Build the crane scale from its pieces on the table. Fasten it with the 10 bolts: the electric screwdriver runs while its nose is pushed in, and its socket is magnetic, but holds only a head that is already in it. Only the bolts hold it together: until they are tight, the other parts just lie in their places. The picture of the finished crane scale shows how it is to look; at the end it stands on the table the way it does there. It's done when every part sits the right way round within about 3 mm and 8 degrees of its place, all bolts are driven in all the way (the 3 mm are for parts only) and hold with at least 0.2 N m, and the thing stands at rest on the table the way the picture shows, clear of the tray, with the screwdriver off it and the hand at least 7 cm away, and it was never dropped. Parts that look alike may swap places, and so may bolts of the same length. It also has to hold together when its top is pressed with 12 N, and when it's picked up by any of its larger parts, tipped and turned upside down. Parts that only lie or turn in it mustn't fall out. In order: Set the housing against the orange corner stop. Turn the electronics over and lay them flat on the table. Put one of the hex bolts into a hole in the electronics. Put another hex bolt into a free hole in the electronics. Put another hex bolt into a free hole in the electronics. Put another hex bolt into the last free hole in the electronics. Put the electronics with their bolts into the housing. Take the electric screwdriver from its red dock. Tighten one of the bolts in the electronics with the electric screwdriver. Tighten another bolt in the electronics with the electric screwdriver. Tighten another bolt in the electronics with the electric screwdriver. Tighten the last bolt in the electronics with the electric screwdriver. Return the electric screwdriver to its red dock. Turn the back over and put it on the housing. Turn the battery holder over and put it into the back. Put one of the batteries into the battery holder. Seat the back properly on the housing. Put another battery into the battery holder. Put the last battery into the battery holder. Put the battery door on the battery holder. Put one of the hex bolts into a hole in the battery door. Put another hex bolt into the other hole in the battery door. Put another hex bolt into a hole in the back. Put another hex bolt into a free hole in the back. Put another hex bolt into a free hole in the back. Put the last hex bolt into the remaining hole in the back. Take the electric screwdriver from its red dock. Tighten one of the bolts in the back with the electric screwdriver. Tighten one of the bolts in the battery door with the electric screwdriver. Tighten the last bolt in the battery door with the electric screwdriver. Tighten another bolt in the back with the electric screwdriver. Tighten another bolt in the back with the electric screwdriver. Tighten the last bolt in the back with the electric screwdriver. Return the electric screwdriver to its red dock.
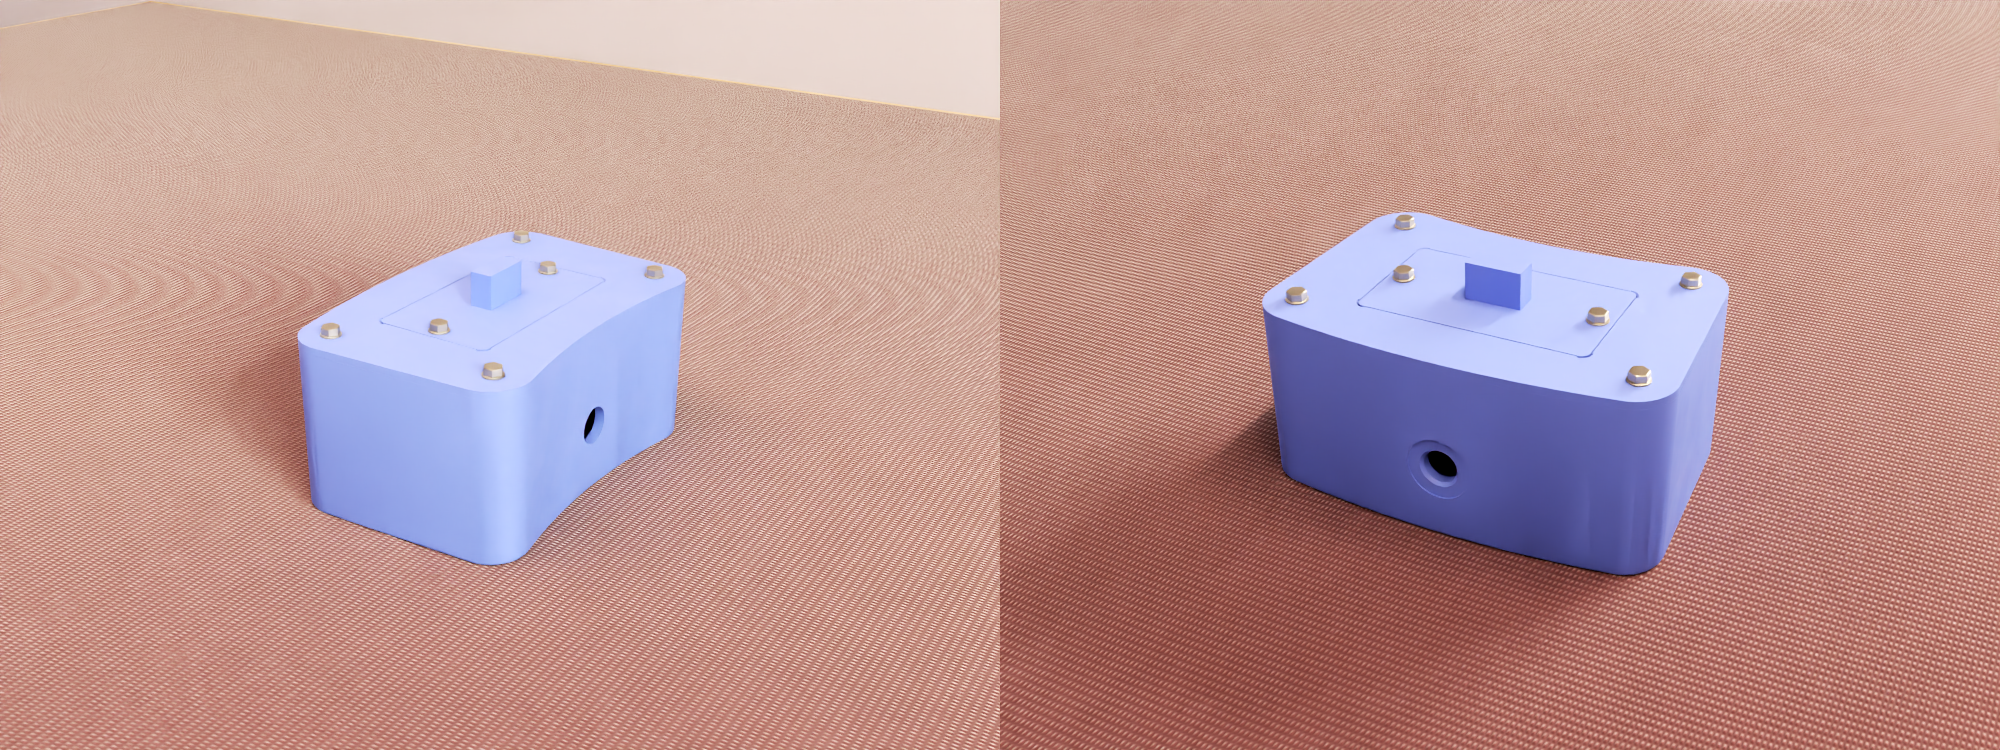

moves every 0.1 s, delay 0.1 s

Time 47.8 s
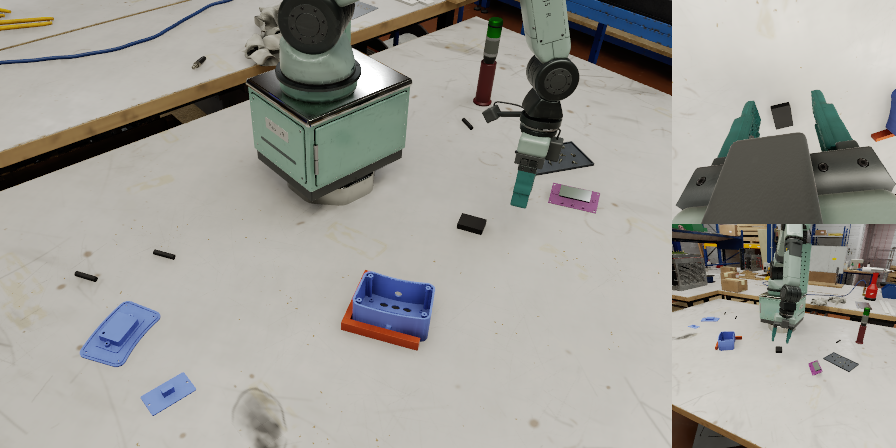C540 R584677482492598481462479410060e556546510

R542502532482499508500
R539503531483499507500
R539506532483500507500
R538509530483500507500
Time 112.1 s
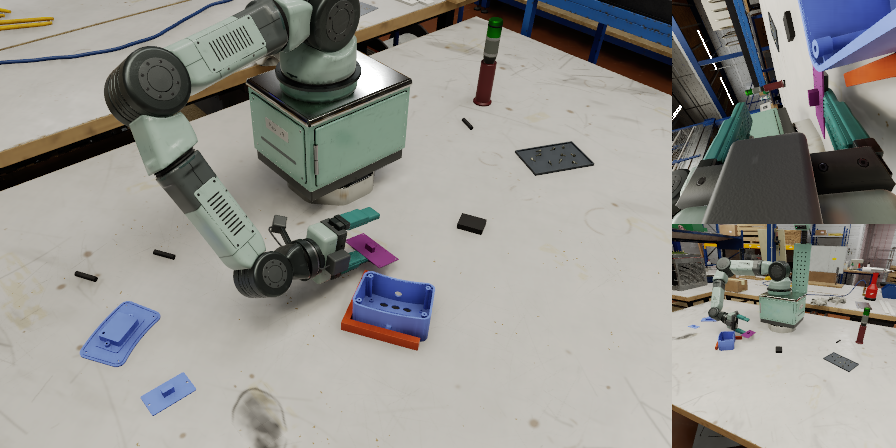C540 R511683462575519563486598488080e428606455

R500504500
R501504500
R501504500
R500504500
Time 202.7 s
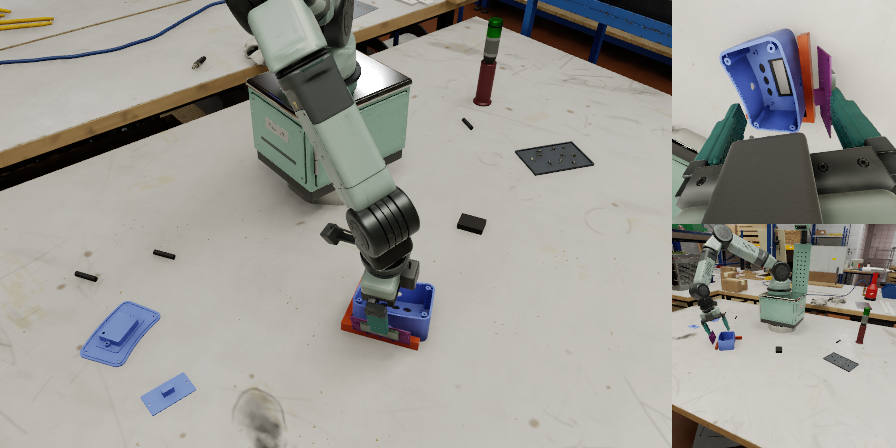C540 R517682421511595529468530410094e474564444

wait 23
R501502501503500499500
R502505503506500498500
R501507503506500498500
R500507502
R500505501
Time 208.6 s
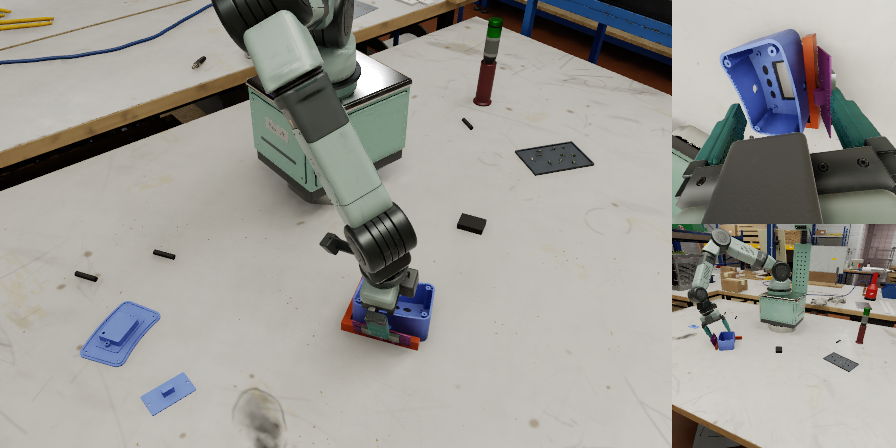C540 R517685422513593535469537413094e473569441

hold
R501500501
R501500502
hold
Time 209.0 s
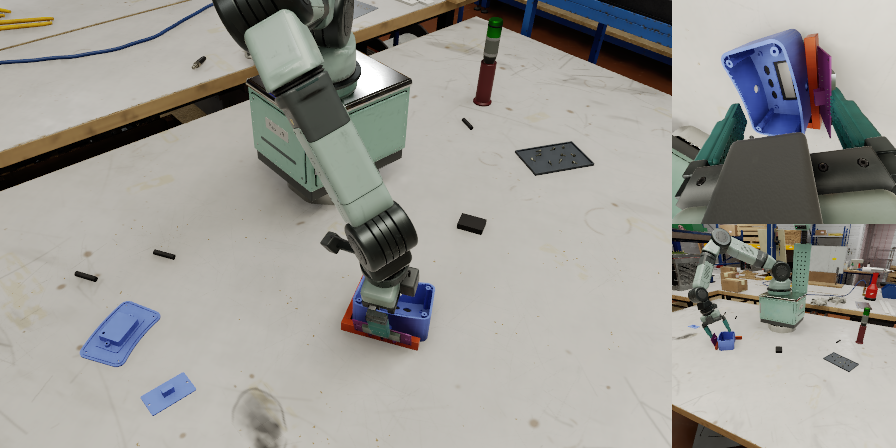C540 R517685423513593535468537413094e473569442

R501500502501500499500
hold
hold
R501500502
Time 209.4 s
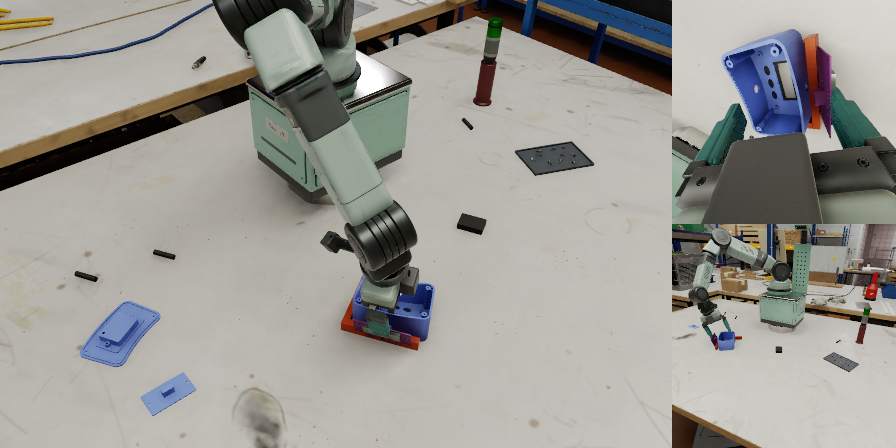C540 R517685423513593534468537413094e473569442

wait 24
R501500503
hold
R501500504
R502500505
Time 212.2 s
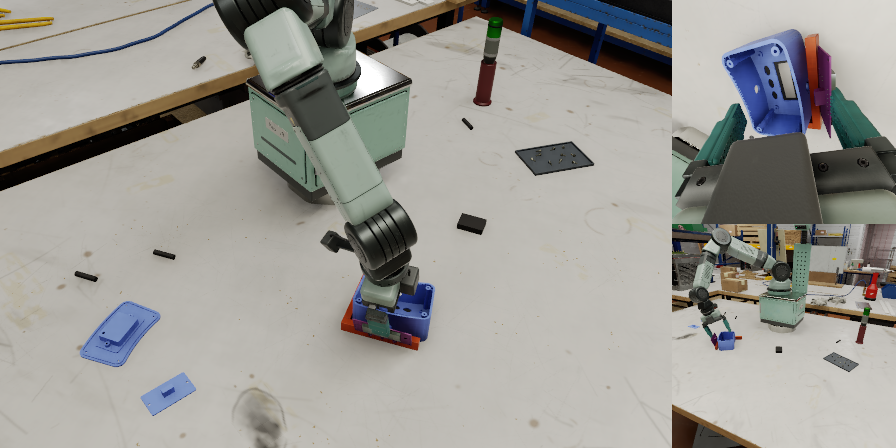C540 R517685423513593534468536412094e473569442

R502500506e496502500
hold
R501500506
hold
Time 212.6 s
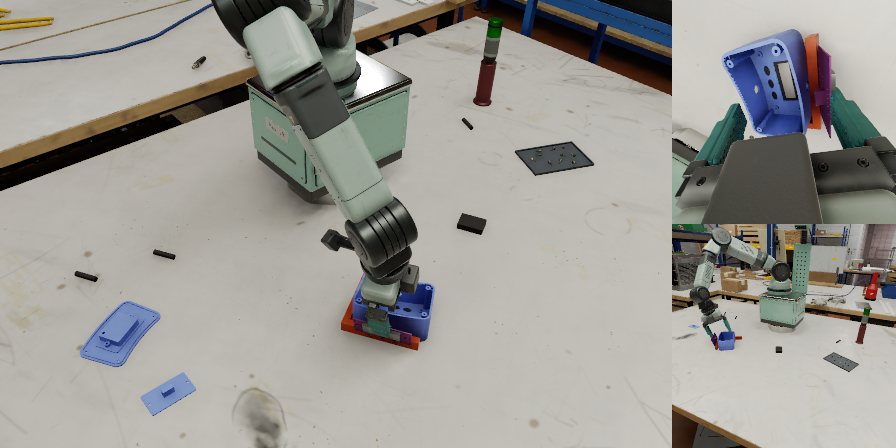C540 R518685423513594533468535412094e473568442

hold
hold
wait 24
R502500506
R502500507
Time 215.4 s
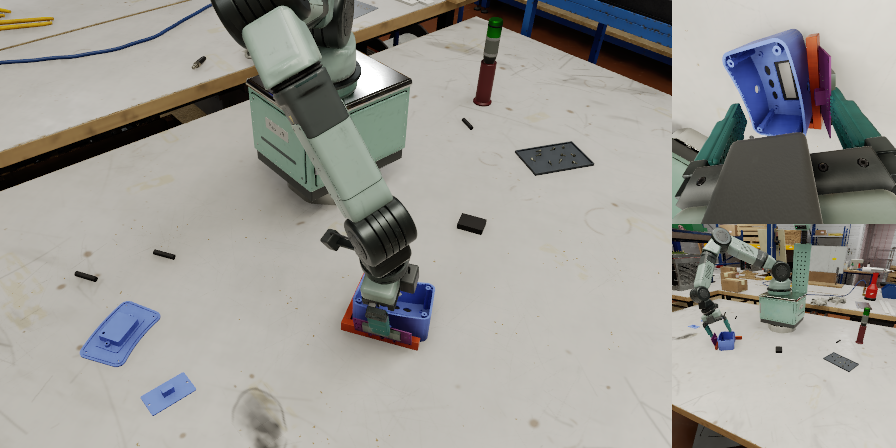C540 R518685423513594533468535412094e472568442

R502500508
hold
R503500509
hold
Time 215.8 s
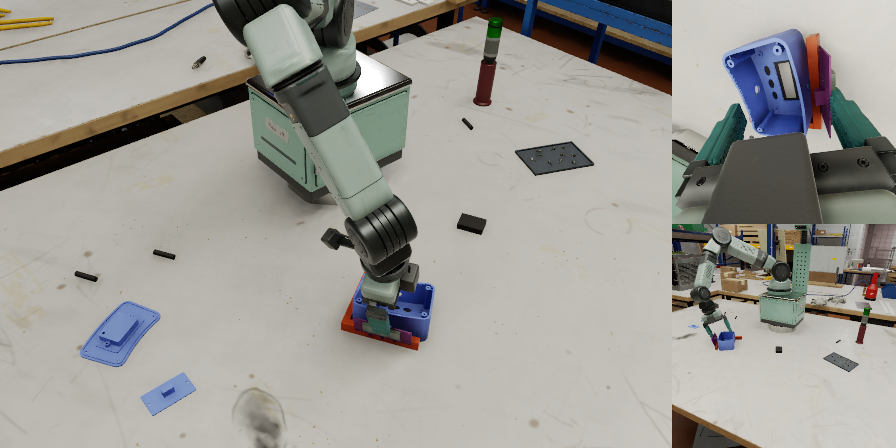C540 R518685424513594532468534412094e473568442

R503499509
R503499509
hold
hold
hold
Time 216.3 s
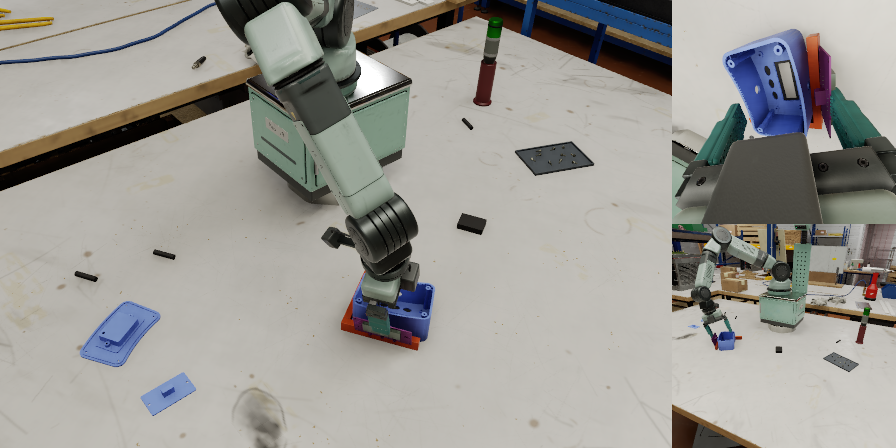C540 R518685424512594531468533411094e473567442

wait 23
R503500509
hold
R503500510
R503499511
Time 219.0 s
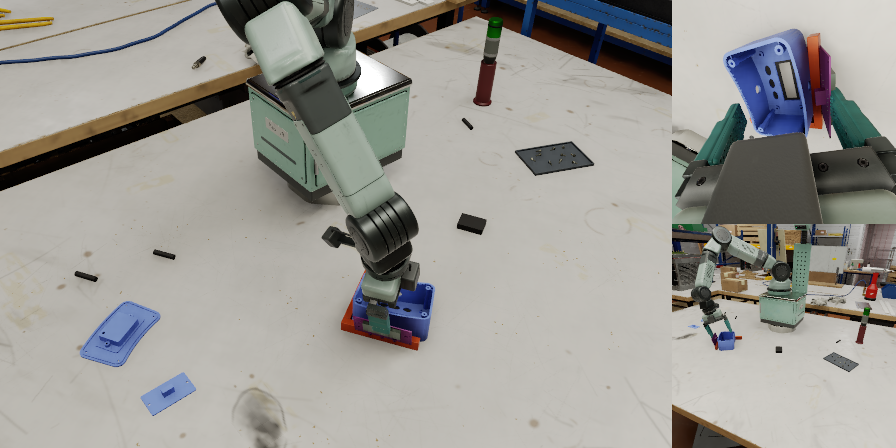C540 R518685424512594531468533411094e473567443

R504499512
hold
R504500512
hold
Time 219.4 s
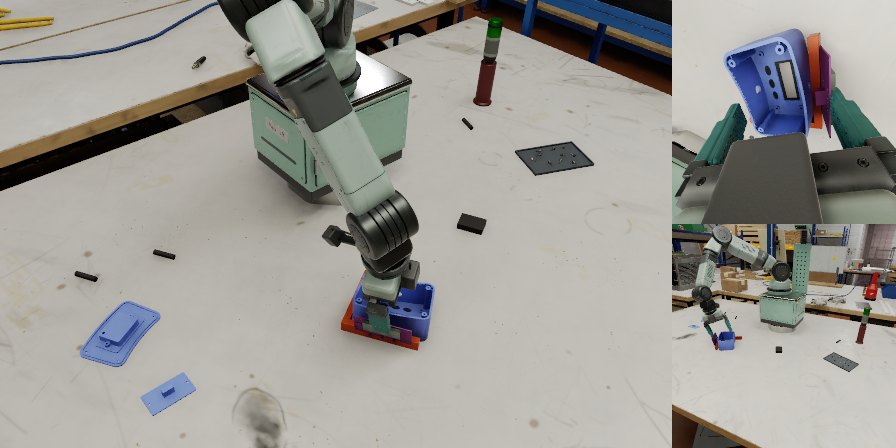C540 R518685424512595530468532411094e473566443

hold
hold
hold
hold
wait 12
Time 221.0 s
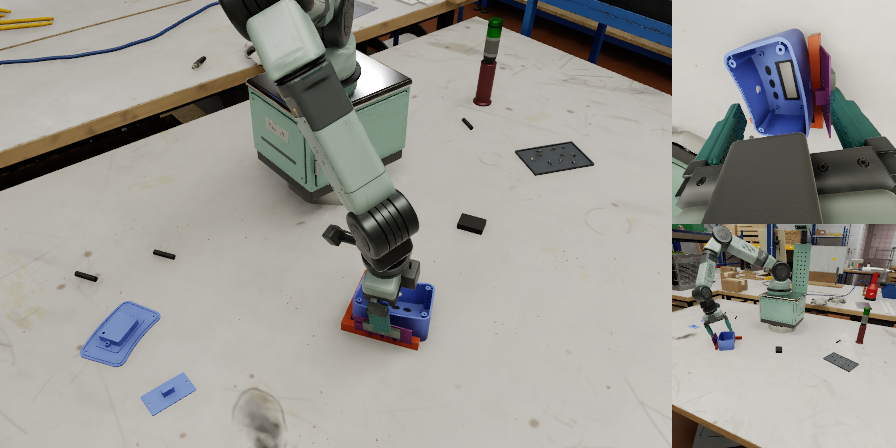C540 R518685424512595530468532411094e474566443

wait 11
R504500512
R504500513
hold
R505500513
hold
hold
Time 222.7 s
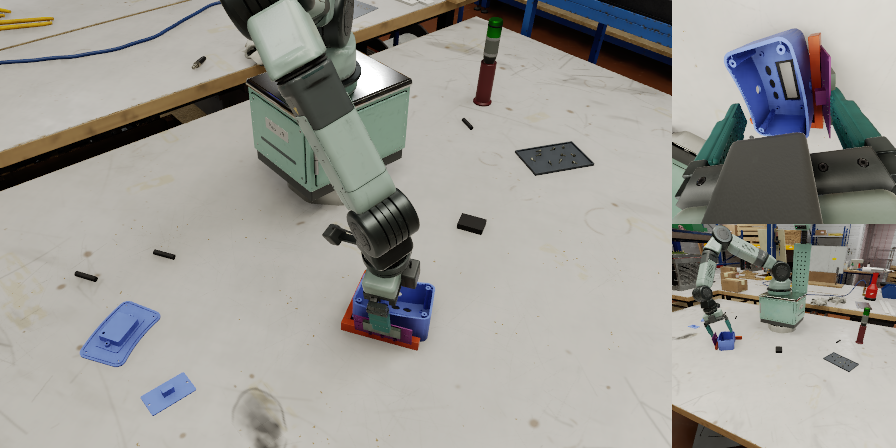C540 R518685424512595529468531411094e474566443

hold
R504500513
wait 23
R504500514
hold
hold
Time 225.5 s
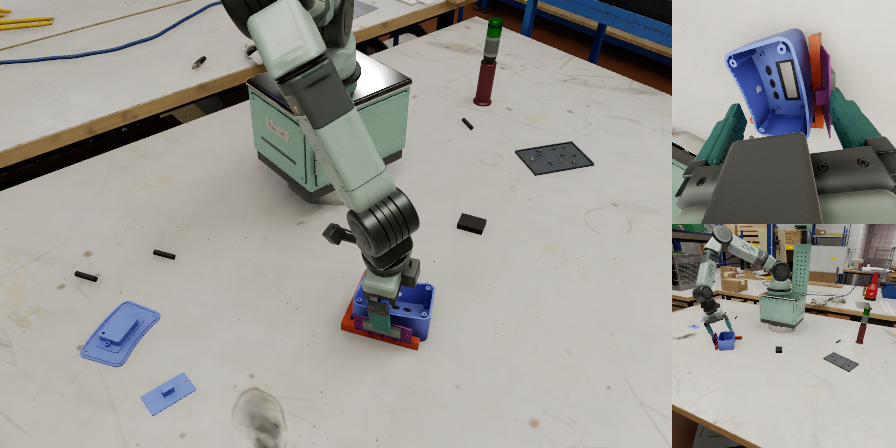C540 R518685425512595529468531410094e474565443

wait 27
R505501514
R505501515
hold
hold
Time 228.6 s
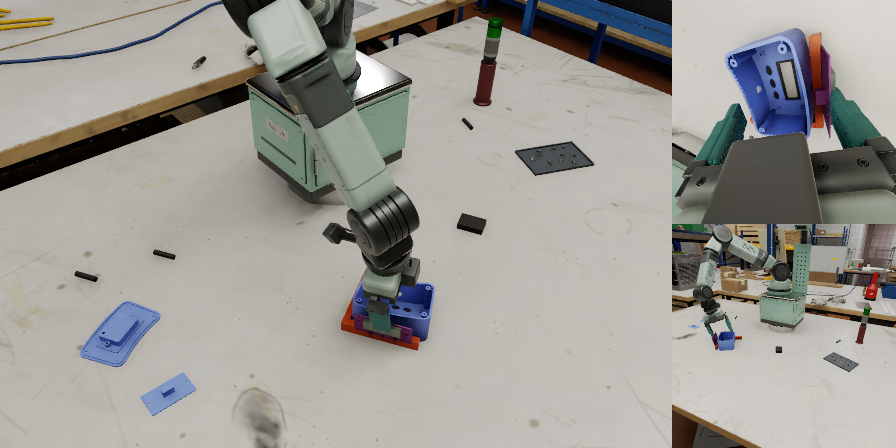C540 R518685425512595528468531410094e474565443

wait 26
R505501515
R506501516
hold
hold
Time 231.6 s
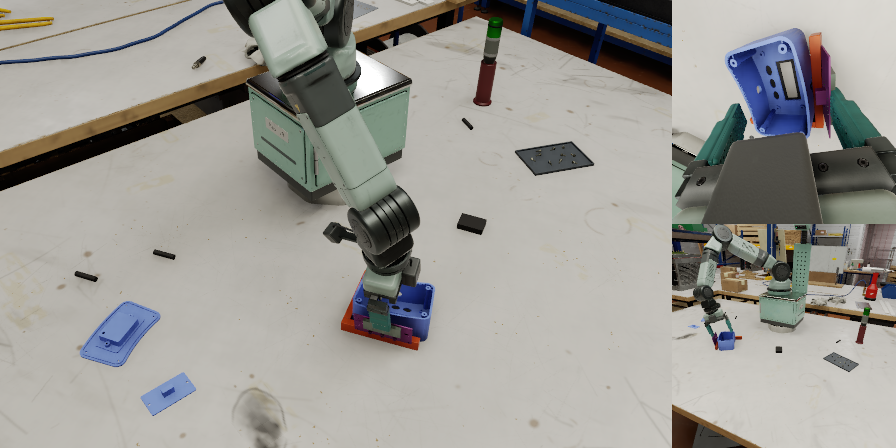C540 R518685425512595528468530410094e474565443

hold
hold
R505502515
hold
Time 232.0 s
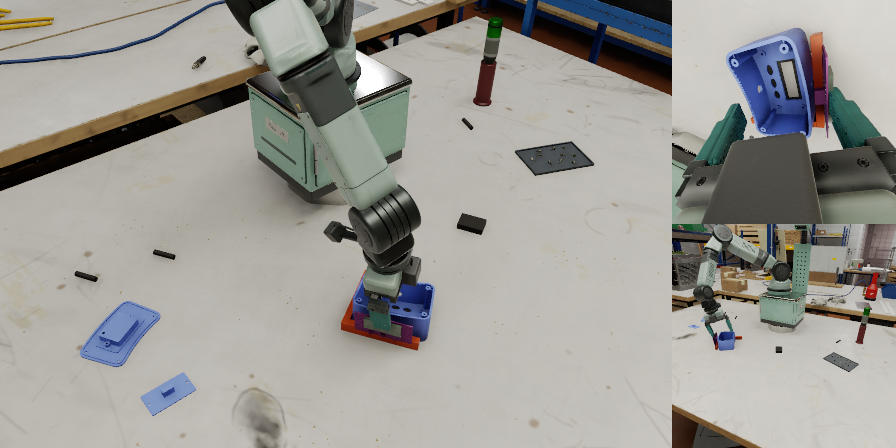C540 R519684427511595530468532411094e475565443

hold
hold
hold
hold
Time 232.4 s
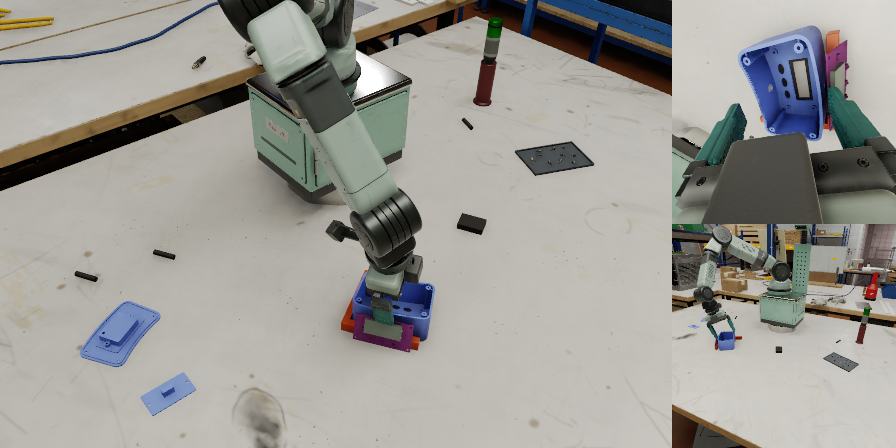C540 R519684428513593534469536412094e473566443

hold
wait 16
R500502502
hold
R501502503
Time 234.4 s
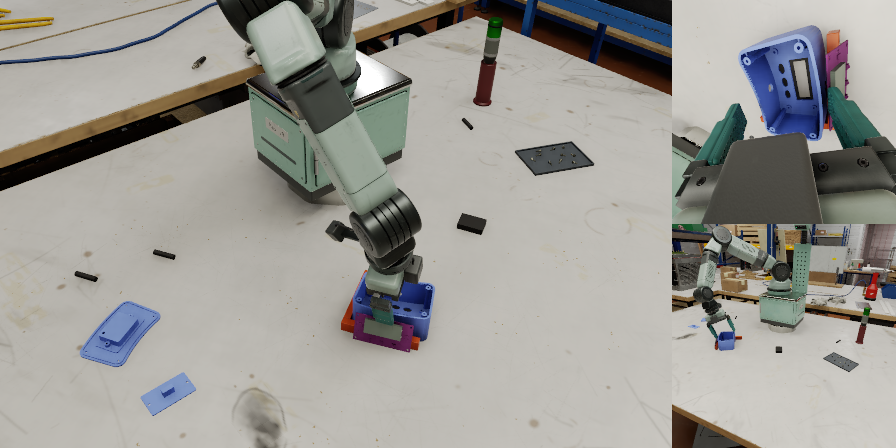C540 R519684428513593534468537413094e473567443

R501502504
hold
R501503503
hold
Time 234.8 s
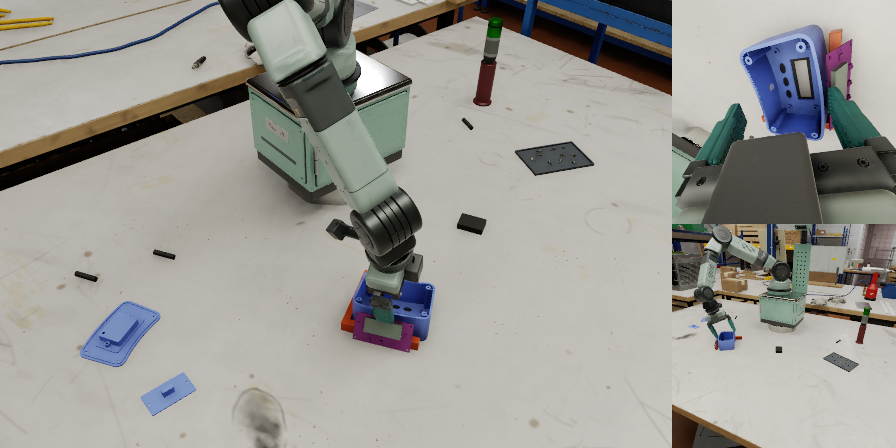C540 R519684429513593534468537412094e473566443

hold
hold
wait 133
R500503502501500499500
R501504503499500500500
